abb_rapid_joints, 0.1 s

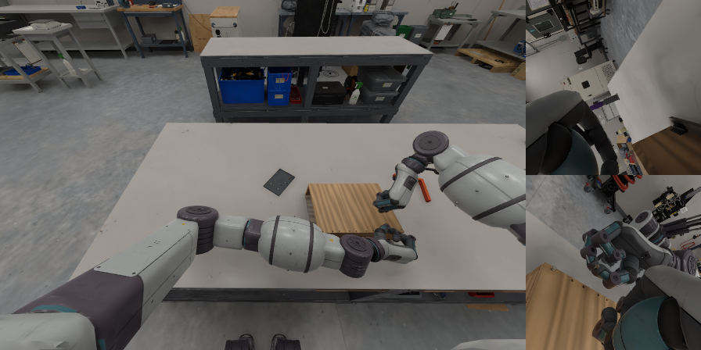R joints 41 63 -25 97 106 -105 -140, 517 -413 132, 16 38 -91, -91 41 1, 0, tips 47 77 128, 30 53 81, 7 50 80. L joints 65 2 -97 103 -18 -33 -17, 420 -457 124, 80 -55 -24, 58 82 4, 0, tips 25 -51 133, 28 -66 134, 9 -54 85. Torso joints 503. Base. Head 0 50. Camera 177 0 707, 64 0 -77, 0 -100 0
T_ROB_R: MoveAbsJ [40.9,62.5,-25.2,97.2,106.4,-104.9,-139.9], vmax, fine, tool0;
T_ROB_R: g_MoveTo 0.0;
T_ROB_R: Set_thumb [46.9,76.9,128.0];
T_ROB_R: Set_index [30.2,53.0,81.2];
T_ROB_R: Set_middle [7.2,49.9,80.1];
T_ROB_L: MoveAbsJ [65.2,2.0,-97.5,102.7,-18.3,-33.2,-17.4], vmax, fine, tool0;
T_ROB_L: g_MoveTo 0.0;
T_ROB_L: Set_thumb [24.5,-50.8,132.8];
T_ROB_L: Set_index [27.7,-66.4,134.5];
T_ROB_L: Set_middle [8.9,-54.1,85.3];
Set_torso [502.9];
Set_base [0.0,0.0,0.0];
Set_head [0.0,50.1];

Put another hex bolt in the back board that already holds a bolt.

T_ROB_R: Set_thumb [46.6,79.5,126.4];
T_ROB_R: Set_index [30.1,52.4,80.9];
T_ROB_R: Set_middle [7.2,49.8,80.5];
T_ROB_L: MoveAbsJ [67.7,2.7,-98.1,107.6,-15.4,-40.1,-17.4], vmax, fine, tool0;
T_ROB_L: Set_thumb [25.1,-51.4,132.4];
T_ROB_L: Set_index [27.7,-65.6,134.7];
T_ROB_L: Set_middle [8.8,-54.2,84.6];
